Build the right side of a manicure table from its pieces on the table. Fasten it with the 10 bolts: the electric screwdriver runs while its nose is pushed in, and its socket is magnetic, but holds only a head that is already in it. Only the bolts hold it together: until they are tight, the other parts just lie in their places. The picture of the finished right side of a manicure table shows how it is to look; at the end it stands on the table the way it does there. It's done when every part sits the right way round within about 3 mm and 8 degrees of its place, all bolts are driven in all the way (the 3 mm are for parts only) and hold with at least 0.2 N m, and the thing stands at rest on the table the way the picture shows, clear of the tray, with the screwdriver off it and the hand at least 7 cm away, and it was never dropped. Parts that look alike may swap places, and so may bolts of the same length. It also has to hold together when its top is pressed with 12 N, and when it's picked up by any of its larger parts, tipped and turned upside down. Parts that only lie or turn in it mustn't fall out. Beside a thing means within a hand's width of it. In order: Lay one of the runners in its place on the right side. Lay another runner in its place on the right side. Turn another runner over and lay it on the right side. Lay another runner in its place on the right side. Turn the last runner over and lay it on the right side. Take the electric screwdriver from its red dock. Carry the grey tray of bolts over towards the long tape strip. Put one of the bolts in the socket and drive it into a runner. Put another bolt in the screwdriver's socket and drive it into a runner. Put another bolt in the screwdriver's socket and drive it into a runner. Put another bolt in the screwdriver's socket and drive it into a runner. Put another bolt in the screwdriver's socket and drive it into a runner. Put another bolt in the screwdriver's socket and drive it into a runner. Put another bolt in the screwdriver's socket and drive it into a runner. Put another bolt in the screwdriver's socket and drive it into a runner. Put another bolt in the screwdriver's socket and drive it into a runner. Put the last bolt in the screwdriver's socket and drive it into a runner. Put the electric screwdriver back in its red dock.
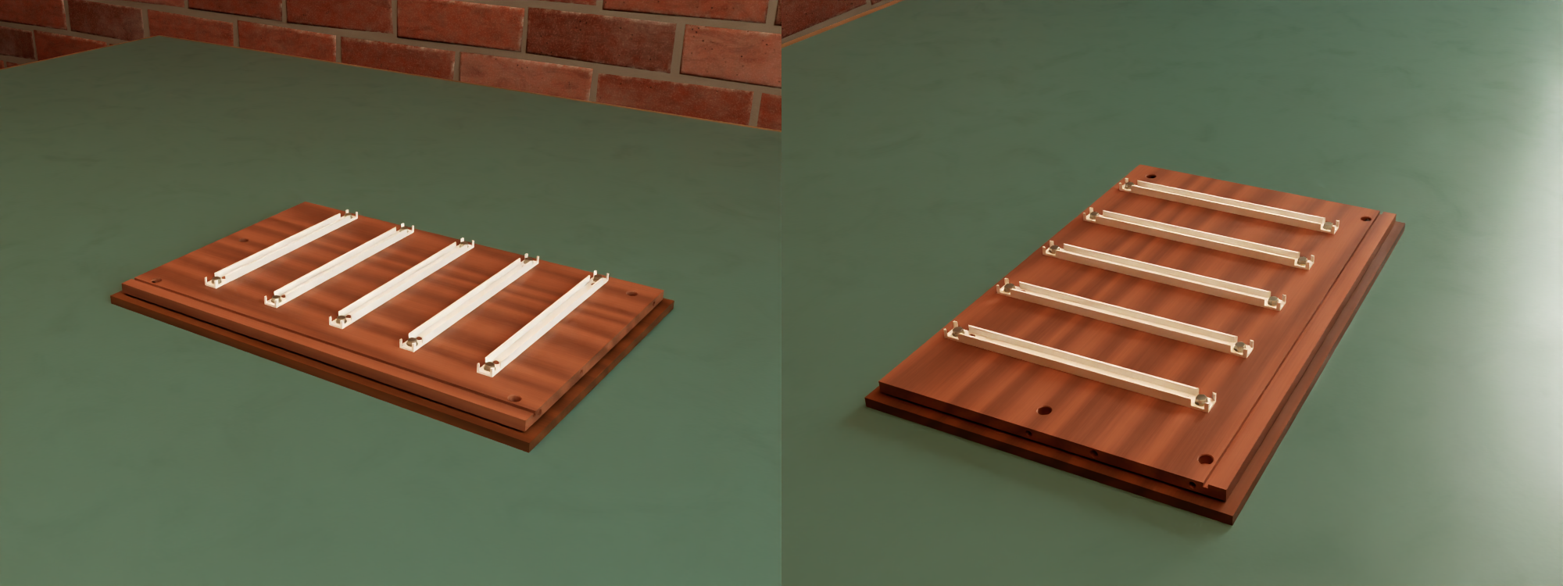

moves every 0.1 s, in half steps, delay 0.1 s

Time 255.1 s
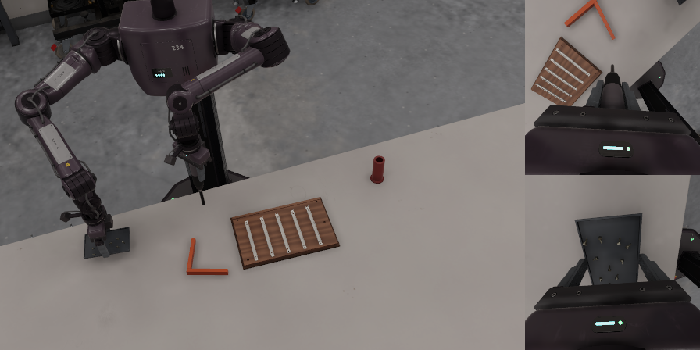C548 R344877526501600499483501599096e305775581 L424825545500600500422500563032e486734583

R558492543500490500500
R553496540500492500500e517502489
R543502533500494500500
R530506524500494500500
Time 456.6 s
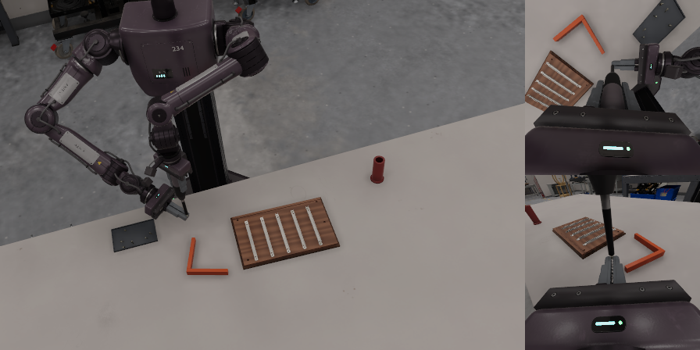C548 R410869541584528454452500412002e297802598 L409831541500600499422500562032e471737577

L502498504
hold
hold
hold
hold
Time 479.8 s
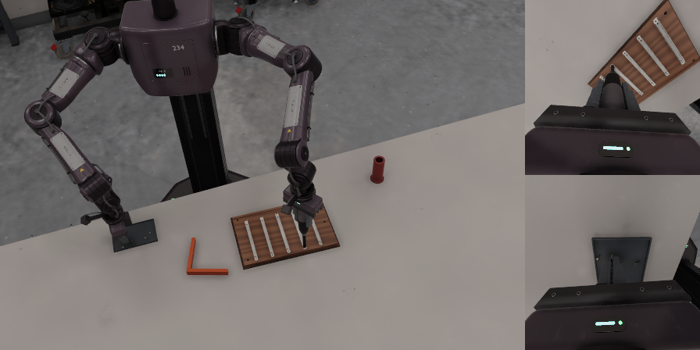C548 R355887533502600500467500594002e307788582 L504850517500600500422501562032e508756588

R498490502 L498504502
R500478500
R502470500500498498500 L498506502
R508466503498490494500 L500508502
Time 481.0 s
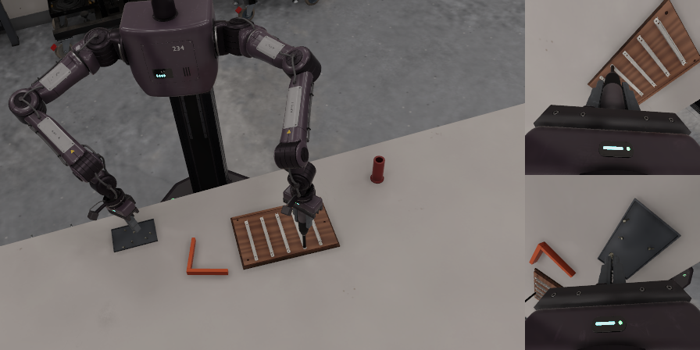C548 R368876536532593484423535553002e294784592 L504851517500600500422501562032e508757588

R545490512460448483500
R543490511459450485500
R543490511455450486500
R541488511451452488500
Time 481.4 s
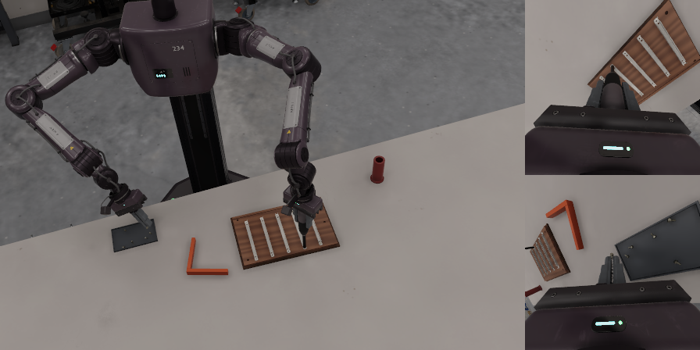C548 R378874538551582473416554505002e289785599 L504851517500600500422501562032e508757588

R541490513449456490500e493506515
R541488511447460490500
R541486511445462490500
R541488513443464493500
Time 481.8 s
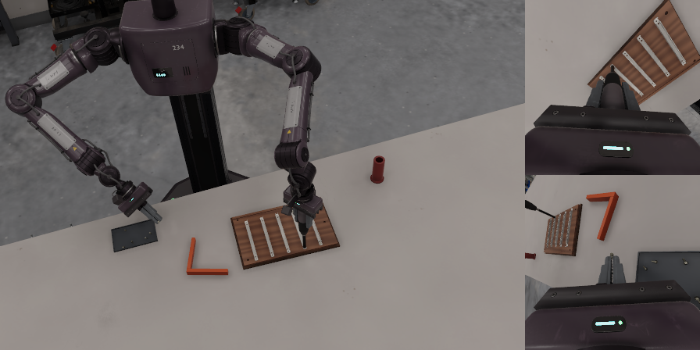C548 R387871541567564463426552456002e287787603 L504851517500600499422501562032e508757588

R543488513441466495500
R541488513440470497500
R539488513440474497500
R543490507446480496500
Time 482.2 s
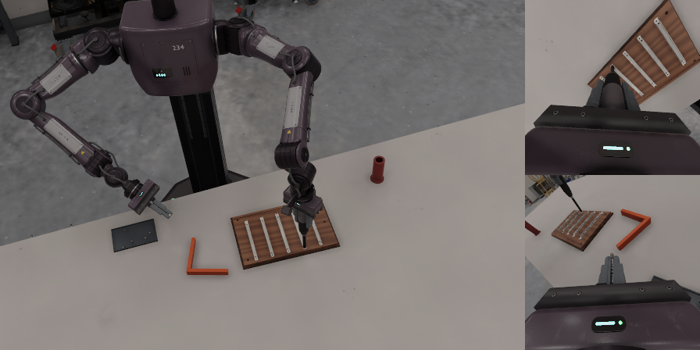C548 R396869544579544457443525422002e288792604 L504851517500600500422500562032e508757588

R544496500456486498500
R542502493470490498500
R539504489484494499500e532520473
R529504488494498500500
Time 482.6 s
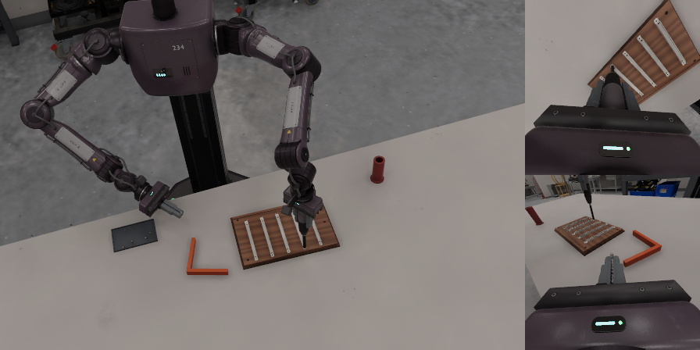C548 R406868543584529454452502412002e294799601 L504851517500600499422500562032e508757588

R517504491
R508502497
hold
hold
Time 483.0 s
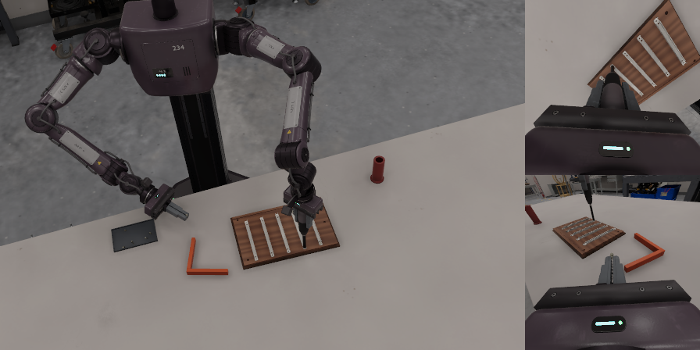C548 R409869541584528454452500412002e298801597 L504851517500600500422500562032e508757588

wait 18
L496506502
L492504505498500498500
L488502505495500492500
L483502507495502486500
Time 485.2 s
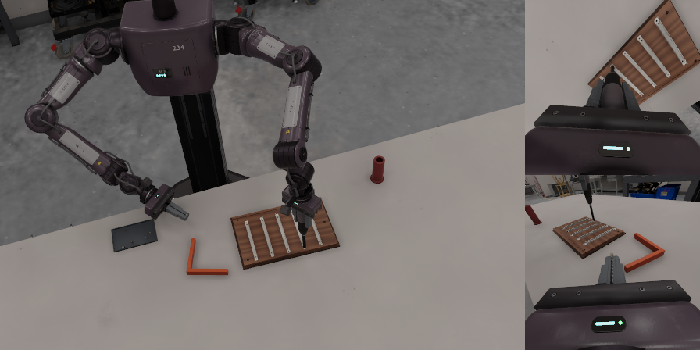C548 R410869541584529454452500412002e298801597 L503851517503600499422503562032e508756588

L477502508495502482500
L473506508492500479500
L471508508492500477500
L469510509492500477500
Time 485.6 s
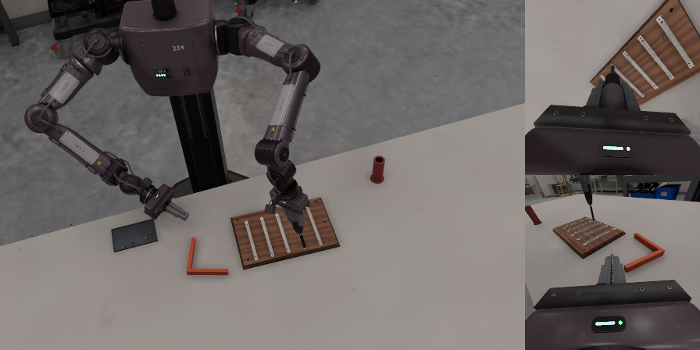C548 R409869541584529454452500412002e298801597 L498851518519598494424518562032e507755588

L471512510492500477500
L473512510492500479500
R500500502498500500500 L475508508495500482500
L478498506495502488500
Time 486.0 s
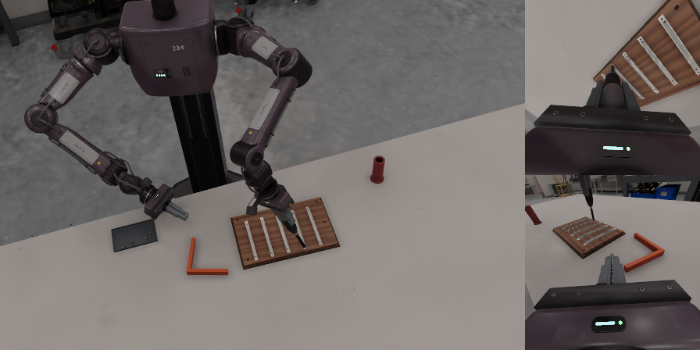C548 R409869541584528454452500412002e298801597 L491853520537592490429536560032e501754583

L481486508498502496500e483490493
L469466511501500508500
L455452516503500514500
L441444519506500520500e497466506
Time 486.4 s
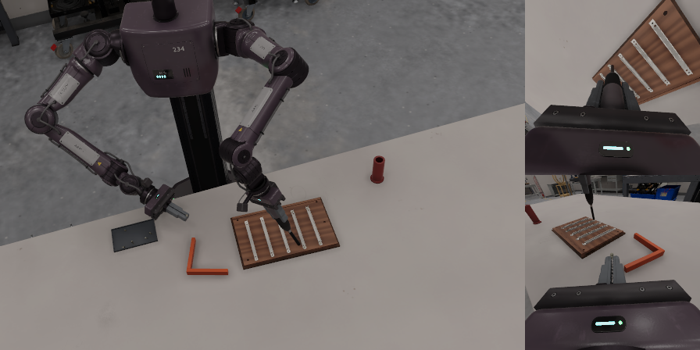C548 R410869541584528454452500412002e297802598 L485849521537592489429536561032e498752582

L428442522506500526500e491456507
R500500502 L416438523506500528500e485452509
L410438525508500527500
L408440524508500527500e488474503
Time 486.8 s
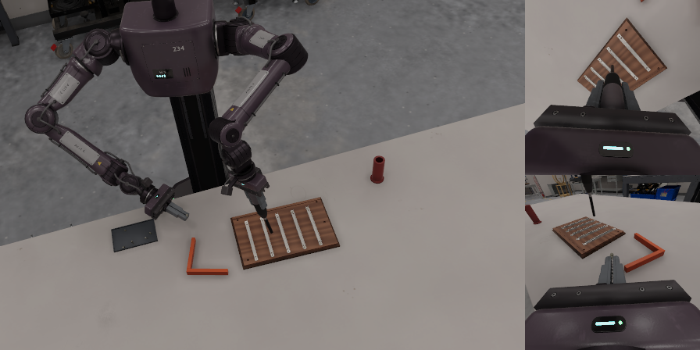C548 R410869541584528454452500412002e298802598 L469836526519598494424519562032e498743585

L407444522506500526500e480468502
L408456524504500520500
L408470528503500514500e469488488
L404484528503500508500
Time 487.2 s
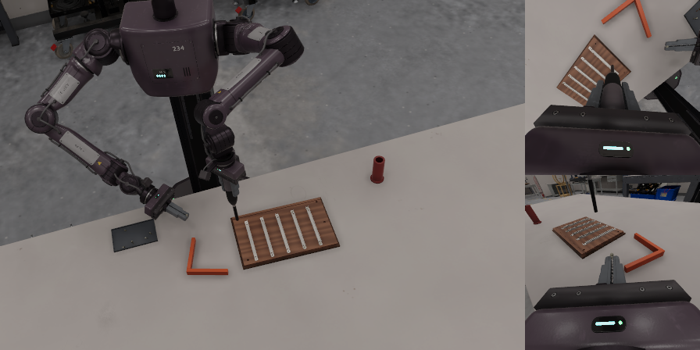C548 R410869541584528454452500412002e298802598 L448825531502600498422503563032e495737586

L400492526e446496476
L398498528e430484480
L398496530
L408496528e436496481
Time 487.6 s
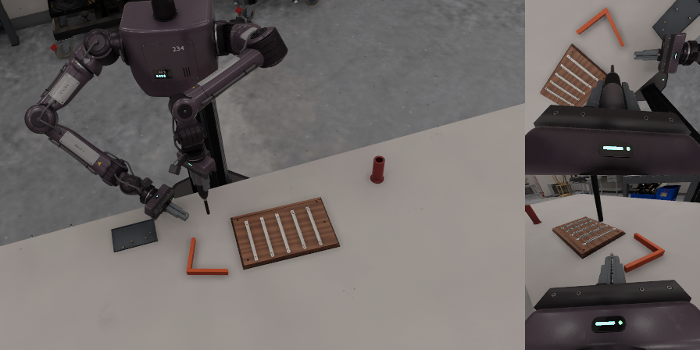C548 R409869541584528454452500412002e298802598 L426824536500600499422501563032e484734582

L422500524
L445506519500500502500
L469510513
L489508507
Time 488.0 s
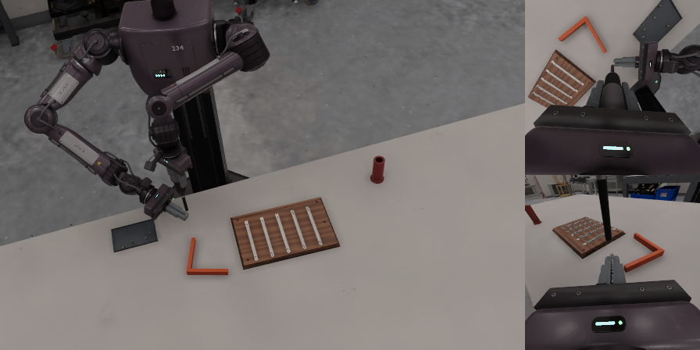C548 R409869541584528454452500412002e298801598 L410826541500600499422500562032e472734579

L500508504
L504506502
L502502502
hold
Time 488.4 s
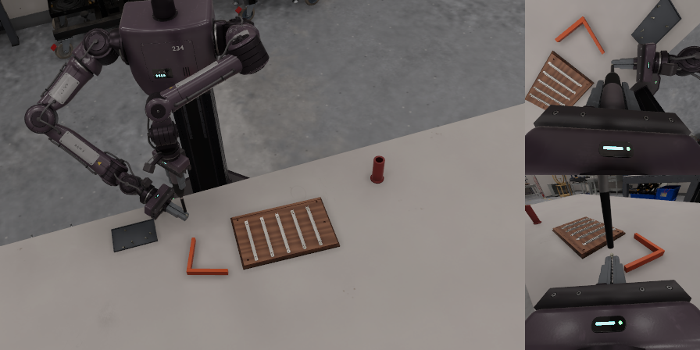C548 R409869541584528454452500412002e298801598 L409828541499600499422500562032e471736578

L502498504
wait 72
L502498502
L502500502
L502502502
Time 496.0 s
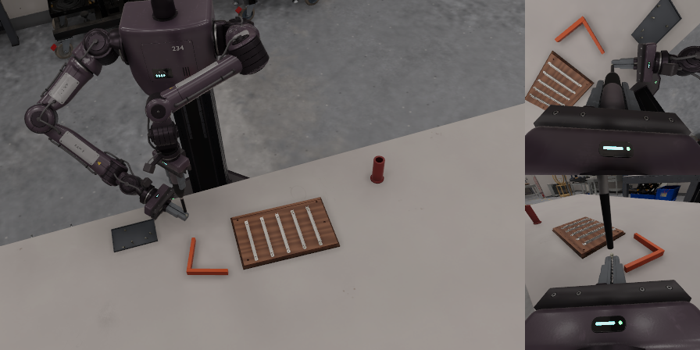C548 R409869541584528454452500412002e298801598 L409828541499600499422500563032e471736578

L502504502
L504506502
L504508502
L502508502
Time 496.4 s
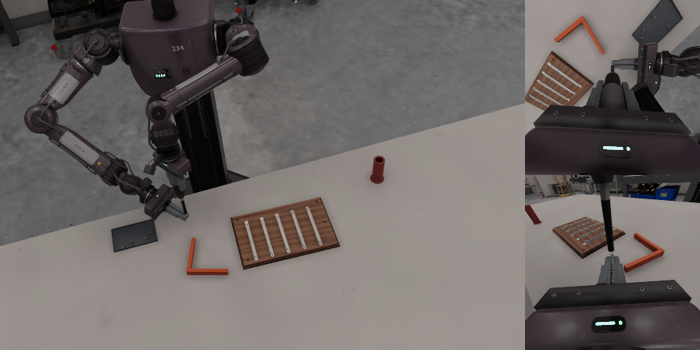C548 R409869541584528454452500412002e298801598 L409830541499600499422500563032e471737578

L502506502
L502502502
L502500504
hold
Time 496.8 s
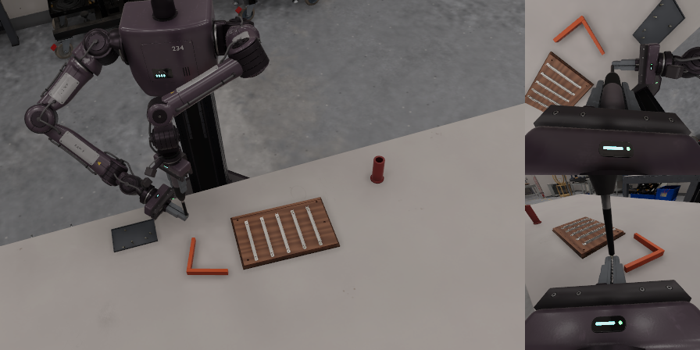C548 R409869541584528454452500412002e298801598 L409831541499600499422500563032e471738577

hold
hold
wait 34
L502498502
L504498502e492496501
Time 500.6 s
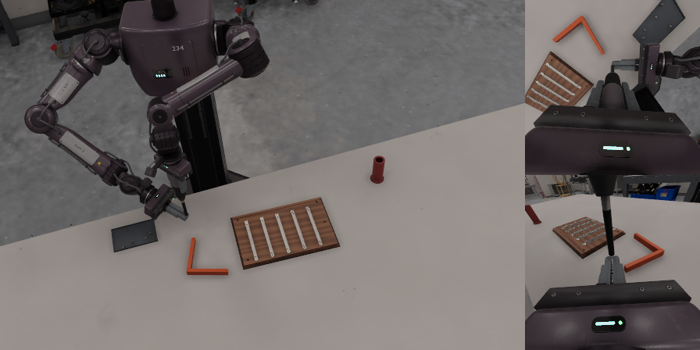C548 R409869541584528454452500412002e298801598 L409832541499600499422500563032e472738577

hold
L502496502
R500498502 L500496504
L498496504
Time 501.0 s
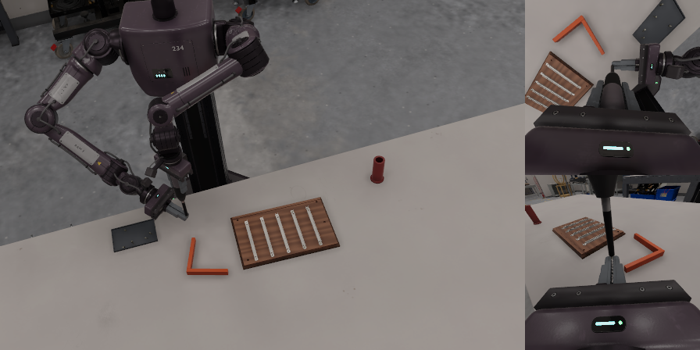C548 R409869541584528454452500412002e298801597 L410832541499600499422500563032e471737577

hold
L502498502
L504500502502506500500
L504500502500518500500
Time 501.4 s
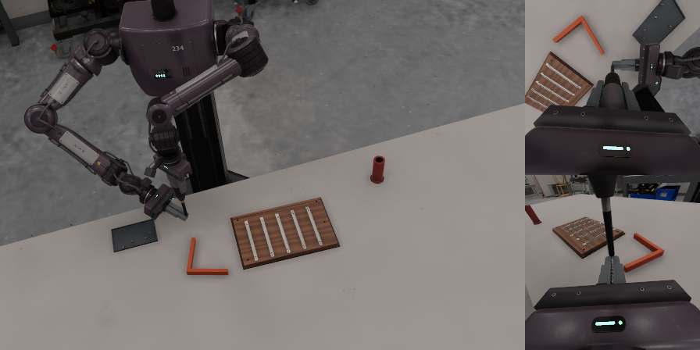C548 R409869541584528454452500412002e298801598 L409832541499600499422500563032e471737577

L502498504500526500500
L502498504500526500500
L502498504500526500500
L502498504500528500500
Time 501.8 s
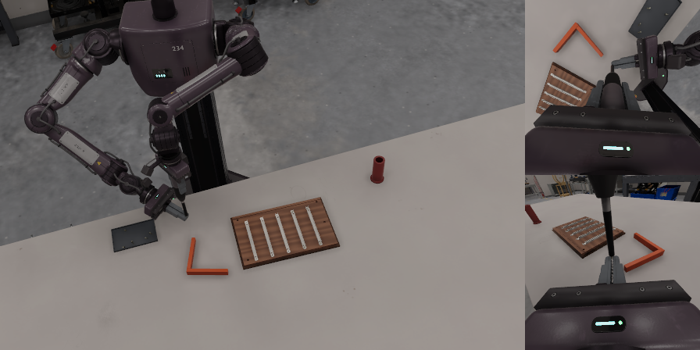C548 R409869541584528454452500412002e298801598 L409832541499600499435500576032e471737578

L502498504500528500500
L502498504500526500500
L502498504500526500500e488492503
L500498502500526500500
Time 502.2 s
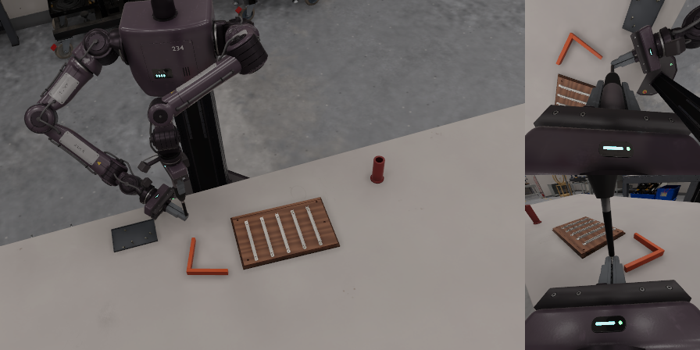C548 R409869541584528454452500412002e298801598 L409832541499600499453500588032e471735578

L500498502500526500500
L500498504500526500500
L502498504500526500500
L502498504500528500500
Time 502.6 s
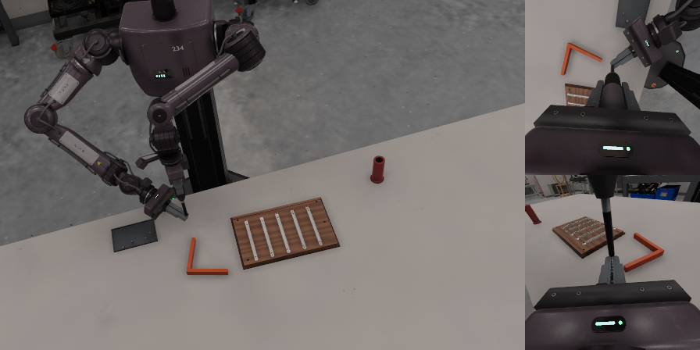C548 R409869541584528454452500412002e298801598 L409832541499600499472500596032e469734579

L502498502500528500500
L502500502500526500500
L502500502500526500500
L502498502500526500500e488492503
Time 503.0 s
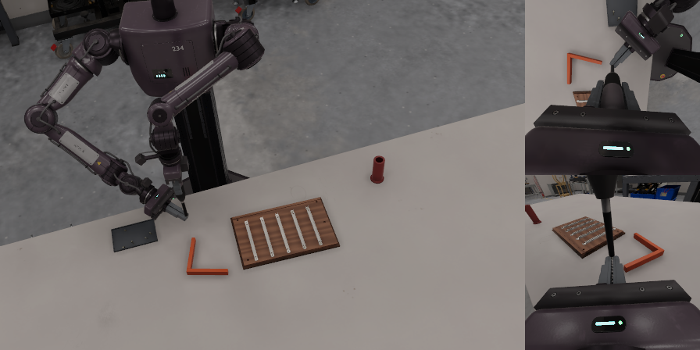C548 R409869541584528454452500412002e298801598 L409832541499600500493500600032e469732580

L502498502500526500500
L502498504500526500500
L502498504500528500500
L502498504500528500500
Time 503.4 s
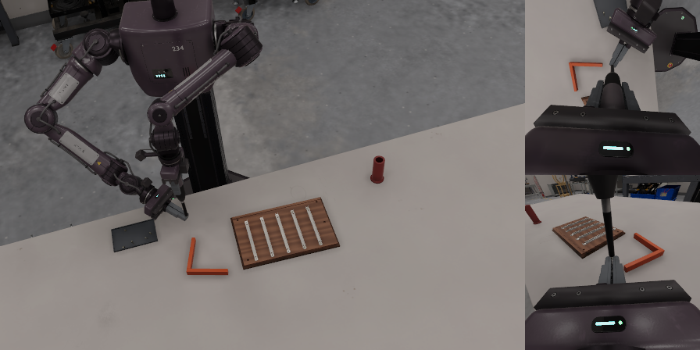C548 R409869541584528454452500412002e298801598 L409832541499600500514500599032e467731580

L502498504500512500500
L502498504500488500500
L502498504500484500500
L502498504500498500500
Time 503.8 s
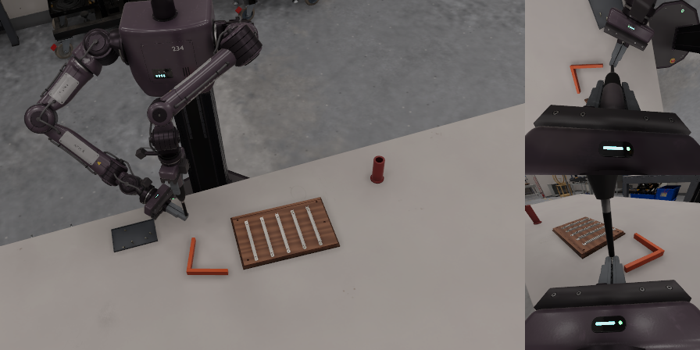C548 R409869541584528454452500412002e298801598 L409832541499600500517500599032e467730581

L502498504500506500500
hold
hold
hold
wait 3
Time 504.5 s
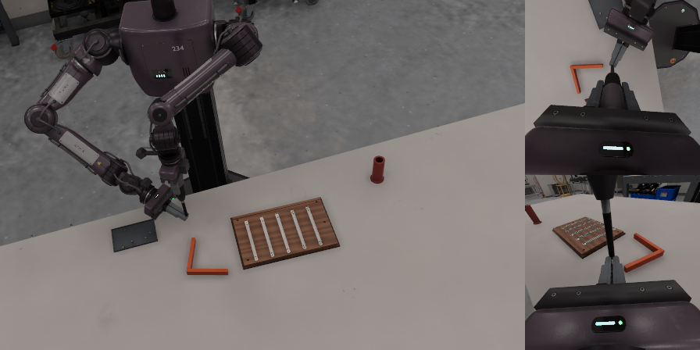C548 R409869541584528454452500412002e298801598 L409832541499600500519501598032e467730581

hold
hold
L502496502
hold
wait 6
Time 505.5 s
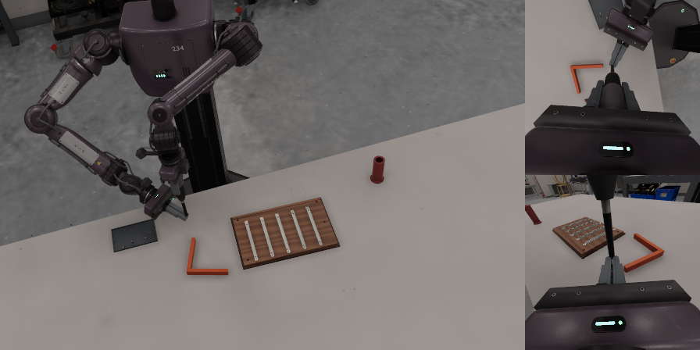C548 R409869541584528454452500412002e298801598 L409832541499600500519500598032e467730581

hold
hold
hold
hold
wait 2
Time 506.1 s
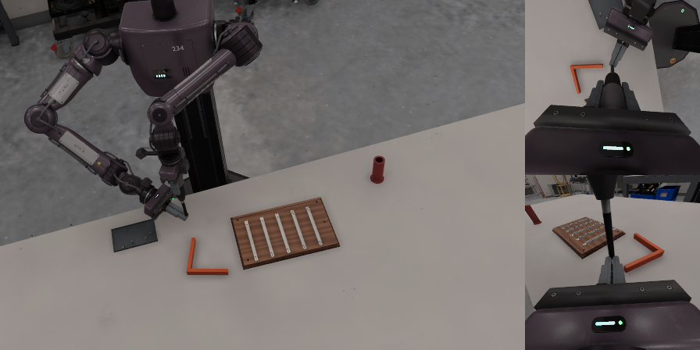C548 R409869541584528454452500412002e298801598 L409832541499600500519500598032e467730581

hold
hold
hold
hold
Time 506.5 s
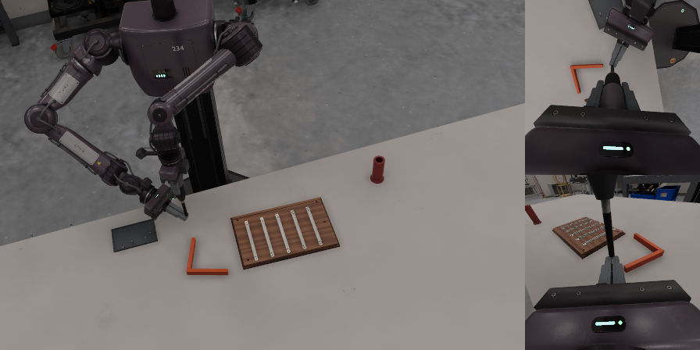C548 R409869541584528454452500412002e298801598 L409832541499600500519500598032e467730581

hold
hold
hold
hold
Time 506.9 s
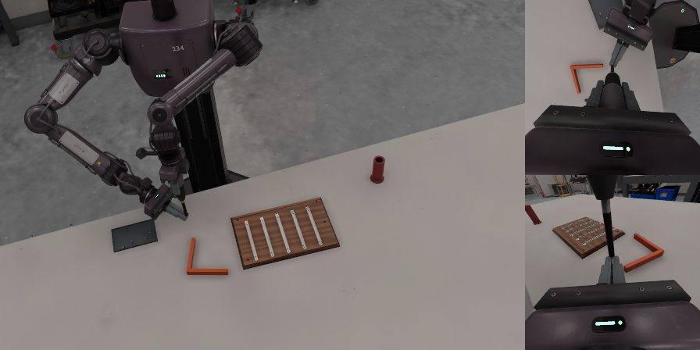C548 R409869541584528454452500412002e298801598 L409832541499600500519500598032e467730581

hold
L502498504
R502500502500500500515 L502500504
R502498502500500500513
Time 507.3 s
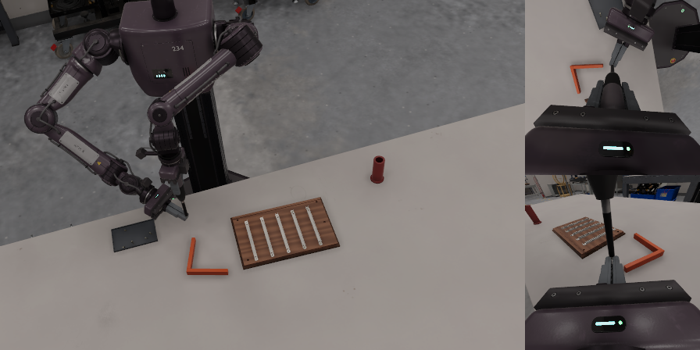C548 R409869541584528454452500412002e298801598 L409832541499600500519500598032e467730581

R502498502
hold
hold
hold
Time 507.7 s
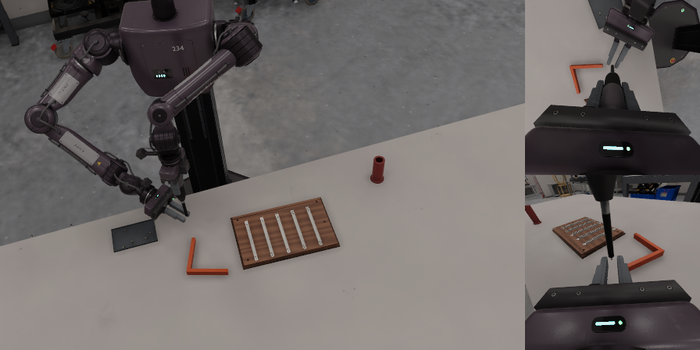C548 R409869541584528454452500412014e298801598 L409833541499600500519500598032e467730580

hold
hold
hold
hold
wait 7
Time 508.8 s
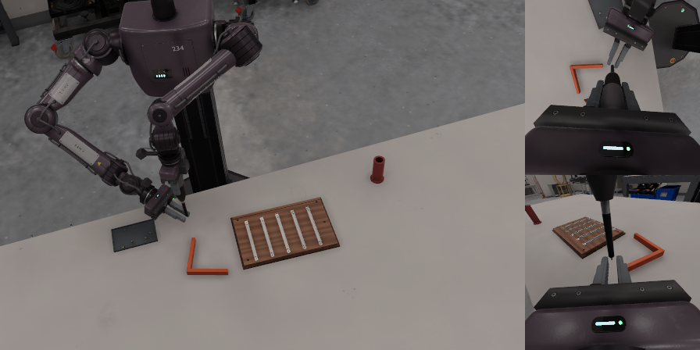C548 R409869541584528454452500412015e298802598 L409833541499600500519500598032e467730580

hold
hold
hold
hold
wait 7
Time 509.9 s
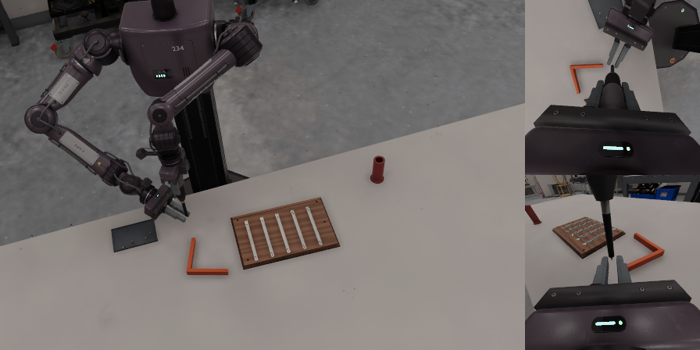C548 R409869541584528454452500412015e298802598 L409833541499600500519500598032e467730580

hold
hold
hold
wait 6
R498496504
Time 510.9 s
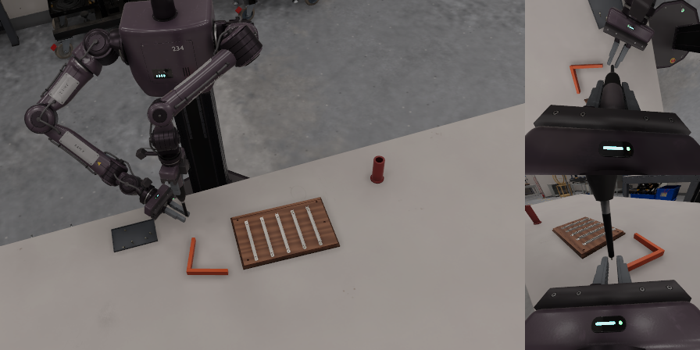C548 R409869541584528454452500412015e298802598 L409833541499600500519500598032e467730580

R495494506 L502494504
R487492511 L502492504
R477490516 L502490502
R467490519502500502500 L506492503500496500500
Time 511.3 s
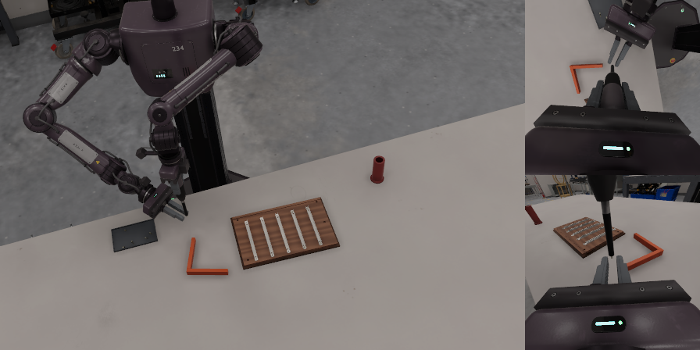C548 R408868542584528454452500412015e296800599 L409832541499600500519500598032e467730581

R461492519506502505496 L516494505500488500500
R455498514511502515500 L537498507500476500500e526500504
R448504508518502523500 L557502509500462500500
R442510505527504530505 L575508512500448500500
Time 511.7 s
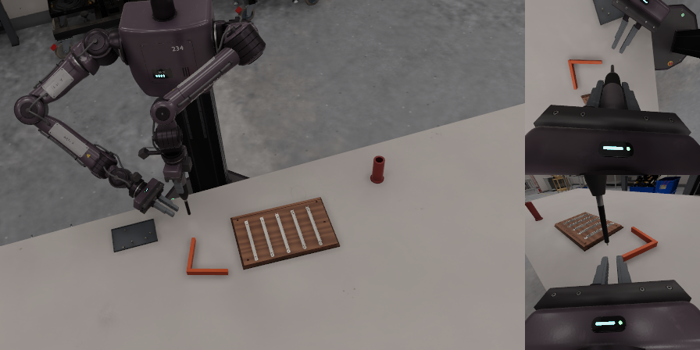C548 R399867546582535455451501413015e289794603 L413831542499600500509500600032e471730581

R436516503533506537514 L589514513500438500500e573516512
R434516501536506543500 L597514512500434500500
R432516502536508545500e500456480 L599514514500432500500
R428516500534510545500 L598514516500436500500
